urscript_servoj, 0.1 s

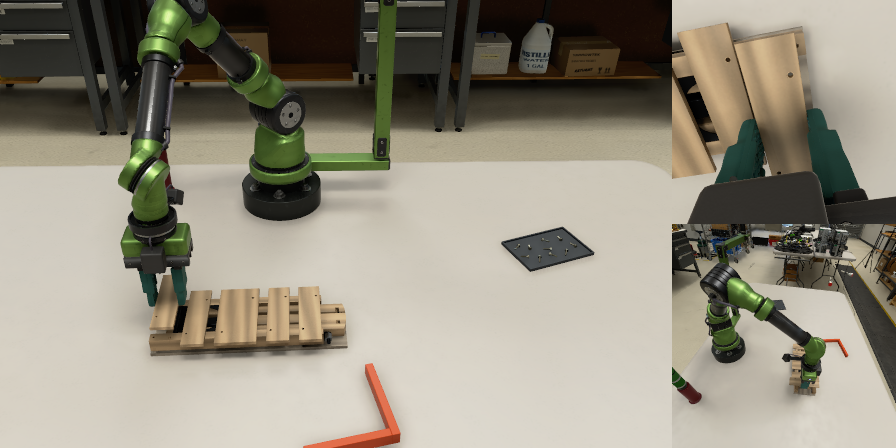R joints 50 36 37 100 -43 63 -21, 405 -162 74, 0 0 -100, 4 -100 0, 35. Camera 1177 86 723, -83 2 -56, 3 100 0
servoj([0.8684, 0.6208, 0.6502, 1.7387, -0.7493, 1.0995, -0.3691])
rq_move(161)

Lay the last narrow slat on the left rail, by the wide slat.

servoj([0.8449, 0.6724, 0.6260, 1.7003, -0.7681, 1.0820, -0.3589])
rq_move(177)
